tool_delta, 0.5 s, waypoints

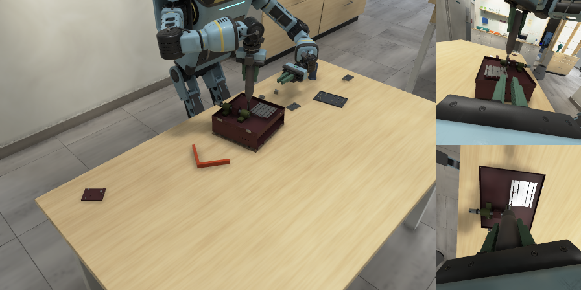R 129 744 1379, 0 100 0, 96 0 -27, 36. L 288 843 1537, -72 8 -69, -69 -1 72, 13. Base. Camera 1768, 0 62 78, 100 0 0

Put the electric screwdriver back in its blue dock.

R499500504500500500464 L500500500500500500500 B500500500
